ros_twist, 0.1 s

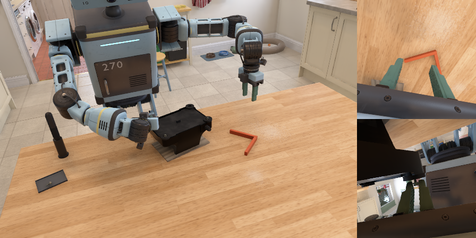R 358 48 910, -88 32 -34, -34 -94 -1, 11. L 418 500 952, 0 1 -100, 98 18 0, 51. Base. Camera 1402 -84 1550, -82 21 -53, 29 95 -7

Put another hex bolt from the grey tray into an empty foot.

right_twist: {linear: {x: -0.001, y: 0.003, z: -0.007}, angular: {x: 0.00, y: 0.00, z: 0.00}}
right_gripper: {position: 0.000}
left_twist: {linear: {x: 0.000, y: 0.000, z: 0.000}, angular: {x: 0.00, y: 0.00, z: 0.00}}
left_gripper: {position: 0.051}
cmd_vel: {linear: {x: 0.000, y: 0.000}, angular: {z: 0.00}}
